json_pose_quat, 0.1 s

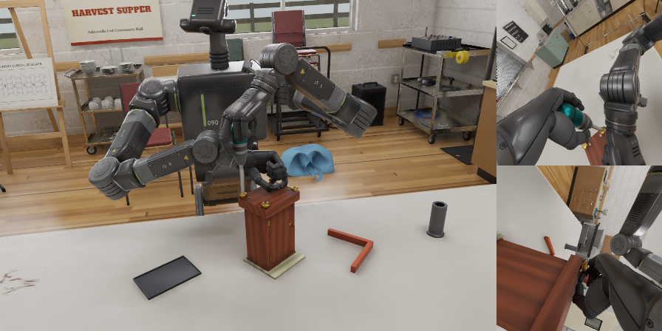R 458 111 197, 71 50 -49, -58 82 -1, 0, tips 17 39 105, 19 56 107, 6 43 68, -10 41 60, -21 40 54. L 468 8 329, 2 -4 -100, -48 88 -5, 38, tips 16 -20 124, 24 -73 126, 6 -73 125, -10 -41 63, -21 -39 58. Base. Camera 1331 -71 654, -91 10 -40, 13 99 -5
{"right": {"position": [0.458, 0.111, 0.197], "rotation": [0.481, -0.264, 0.823, 0.150], "gripper": 0.000, "thumb": [0.017, 0.039, 0.105], "index": [0.019, 0.056, 0.107], "middle": [0.006, 0.043, 0.068], "ring": [-0.010, 0.041, 0.060], "little": [-0.021, 0.040, 0.054]}, "left": {"position": [0.468, 0.008, 0.329], "rotation": [0.005, -0.245, 0.969, -0.023], "gripper": 0.038, "thumb": [0.016, -0.020, 0.124], "index": [0.024, -0.073, 0.126], "middle": [0.006, -0.073, 0.125], "ring": [-0.010, -0.041, 0.063], "little": [-0.021, -0.039, 0.058]}, "base": [0.000, 0.000, 0.000]}

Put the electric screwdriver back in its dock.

{"right": {"position": [0.458, 0.110, 0.192], "rotation": [0.478, -0.266, 0.824, 0.147], "thumb": [0.018, 0.039, 0.105], "index": [0.019, 0.055, 0.106]}, "left": {"position": [0.469, 0.010, 0.330], "rotation": [0.009, -0.259, 0.965, -0.022], "gripper": 0.040, "thumb": [0.015, -0.020, 0.124], "index": [0.023, -0.074, 0.126], "middle": [0.006, -0.075, 0.125], "ring": [-0.010, -0.040, 0.065]}}
